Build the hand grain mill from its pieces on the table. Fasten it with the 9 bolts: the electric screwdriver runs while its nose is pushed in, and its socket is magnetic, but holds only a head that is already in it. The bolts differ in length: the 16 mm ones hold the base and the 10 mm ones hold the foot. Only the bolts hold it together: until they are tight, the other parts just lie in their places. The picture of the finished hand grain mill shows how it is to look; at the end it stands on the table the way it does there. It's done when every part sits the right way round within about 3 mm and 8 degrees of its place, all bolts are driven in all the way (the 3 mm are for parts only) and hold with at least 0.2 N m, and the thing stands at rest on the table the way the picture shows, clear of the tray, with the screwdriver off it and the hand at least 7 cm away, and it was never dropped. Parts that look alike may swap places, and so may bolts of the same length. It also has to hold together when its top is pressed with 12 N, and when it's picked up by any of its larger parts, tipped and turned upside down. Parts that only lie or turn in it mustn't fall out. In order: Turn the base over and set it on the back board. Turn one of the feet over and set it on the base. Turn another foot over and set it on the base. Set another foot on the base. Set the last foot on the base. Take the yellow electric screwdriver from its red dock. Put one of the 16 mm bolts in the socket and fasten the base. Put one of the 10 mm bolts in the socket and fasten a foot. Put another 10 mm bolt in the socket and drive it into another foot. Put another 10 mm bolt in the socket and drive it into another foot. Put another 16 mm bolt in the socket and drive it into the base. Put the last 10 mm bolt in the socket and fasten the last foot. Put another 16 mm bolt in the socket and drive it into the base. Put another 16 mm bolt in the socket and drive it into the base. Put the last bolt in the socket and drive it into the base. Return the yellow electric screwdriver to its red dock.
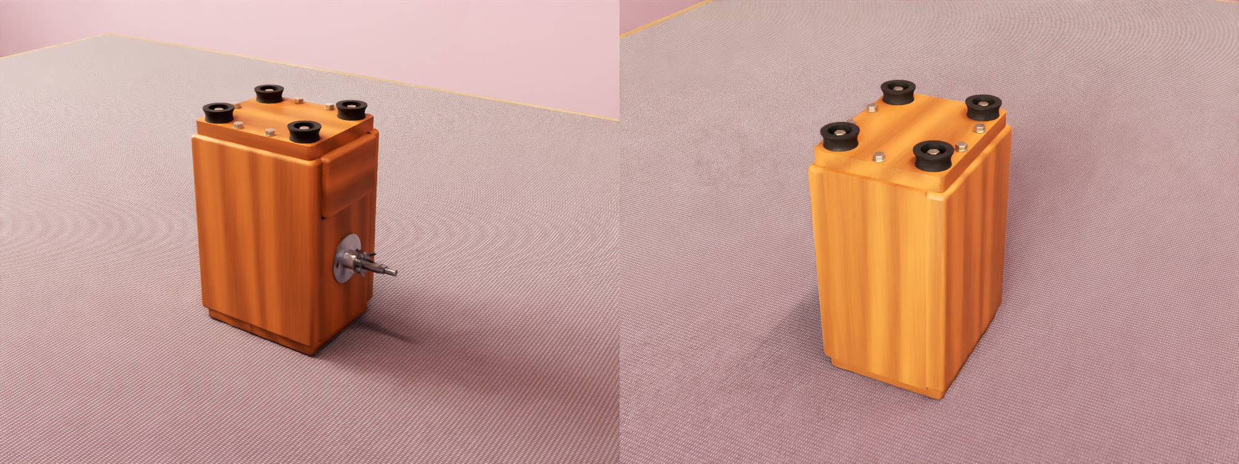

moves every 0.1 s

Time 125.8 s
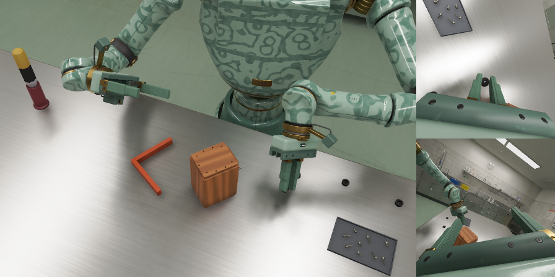C551 R473657412587486453456433440110e437700500 L548711384485579440419455462017e627670415

R520495496490498511460 L493478506507497519500
R520495496490498511460 L493478506507497519500
R521495496490497512460 L493477506508496519500
R521496496490497511474 L493477507509496518500
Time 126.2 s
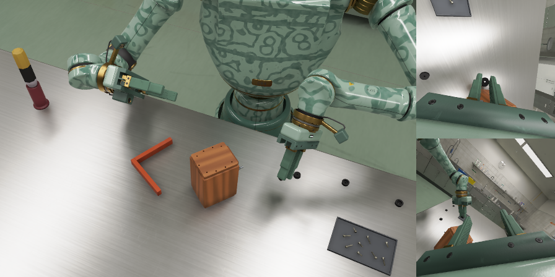C551 R482656410591494458471419449049e437700492 L545701386467579448436441452017e634668416

R521497496490497511500 L493477507510497517500
R521498496490497511500 L492477508510497517500
R521498496490496511500 L492477508511497517500
R521498496489495510500 L492478508512497517500
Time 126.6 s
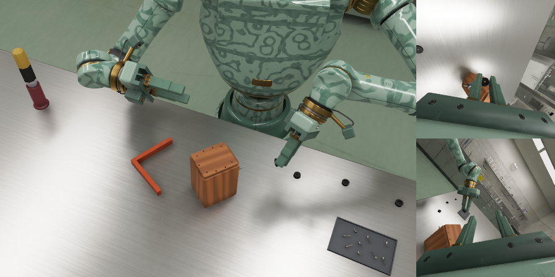C551 R490655407593503463487409460044e437698485 L541692389450576458453436439017e638666418

R520498497489495509500 L492478508512497517500
R520499497489496510500 L491477508512497516500
R521499497490495510500 L491477509513498516500
R521500497490495509500 L491477509514498515500
